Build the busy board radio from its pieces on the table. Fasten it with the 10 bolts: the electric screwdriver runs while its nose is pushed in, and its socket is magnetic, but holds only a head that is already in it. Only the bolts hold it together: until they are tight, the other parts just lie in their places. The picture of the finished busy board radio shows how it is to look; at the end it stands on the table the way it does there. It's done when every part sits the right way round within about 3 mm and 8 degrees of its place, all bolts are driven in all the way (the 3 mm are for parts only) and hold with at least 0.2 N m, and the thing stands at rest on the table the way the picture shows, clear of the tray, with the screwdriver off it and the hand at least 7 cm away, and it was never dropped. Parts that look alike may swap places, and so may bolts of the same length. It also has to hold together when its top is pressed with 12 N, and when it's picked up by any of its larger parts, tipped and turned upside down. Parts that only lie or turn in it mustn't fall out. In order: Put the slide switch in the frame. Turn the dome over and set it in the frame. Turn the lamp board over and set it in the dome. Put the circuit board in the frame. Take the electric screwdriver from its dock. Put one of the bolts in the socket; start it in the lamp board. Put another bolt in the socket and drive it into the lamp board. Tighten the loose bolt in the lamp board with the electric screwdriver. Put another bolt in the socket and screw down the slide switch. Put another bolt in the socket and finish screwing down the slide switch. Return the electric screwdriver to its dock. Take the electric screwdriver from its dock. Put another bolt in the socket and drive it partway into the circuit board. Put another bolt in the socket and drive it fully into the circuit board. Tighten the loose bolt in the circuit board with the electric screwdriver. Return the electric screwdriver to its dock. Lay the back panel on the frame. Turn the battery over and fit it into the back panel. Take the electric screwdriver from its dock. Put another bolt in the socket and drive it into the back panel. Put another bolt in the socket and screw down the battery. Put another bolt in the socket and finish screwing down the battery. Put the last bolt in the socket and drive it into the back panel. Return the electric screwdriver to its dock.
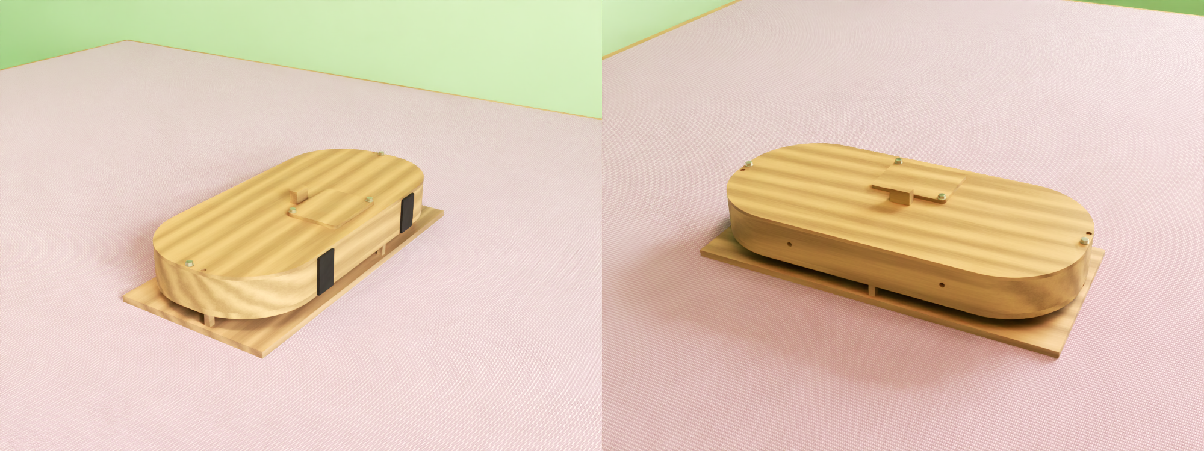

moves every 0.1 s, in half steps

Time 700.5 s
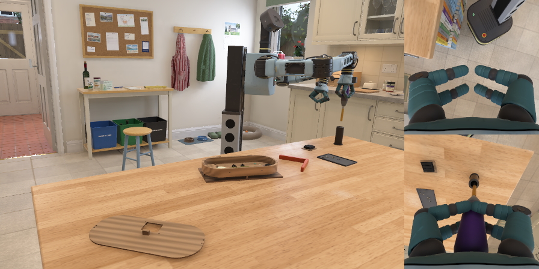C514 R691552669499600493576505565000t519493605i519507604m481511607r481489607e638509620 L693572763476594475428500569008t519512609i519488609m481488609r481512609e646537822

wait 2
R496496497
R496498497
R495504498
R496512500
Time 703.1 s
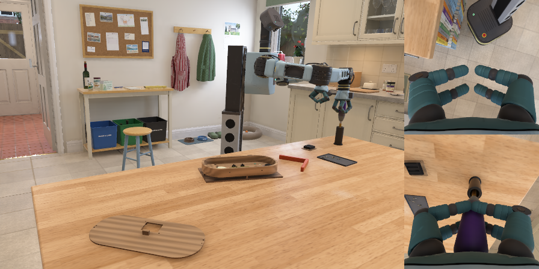C514 R690575669500600492576506564000t519493605i519507604m481511607r481489607e637518619 L693572763476594475428500569008t519512609i519488609m481488609r481512609e646536822

R498536501
hold
hold
R497498499
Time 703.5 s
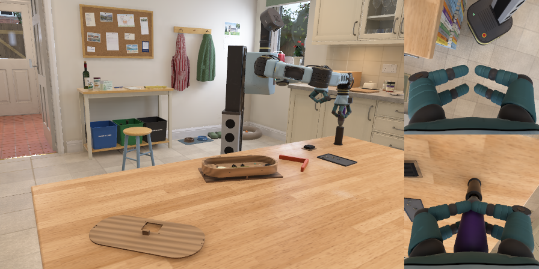C514 R690580669500600492576505564000t519493605i519507604m481511607r481489607e637520620 L693572763476594475428500569008t519512609i519488609m481488609r481512609e646536822

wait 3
R497500499
R496502500
R496506500
R497508499
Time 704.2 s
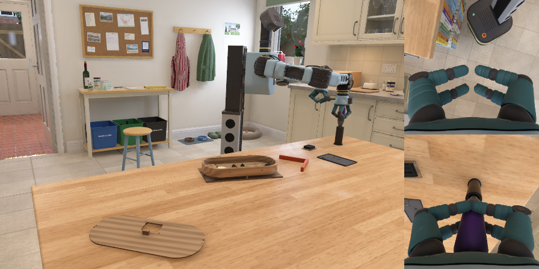C514 R690580669500600492576505564000t519493605i519507604m481511607r481489607e637521619 L693572763476594475428500569008t519512609i519488609m481488609r481512609e646536822

R497508499
R497510499
R497510499
R496510497
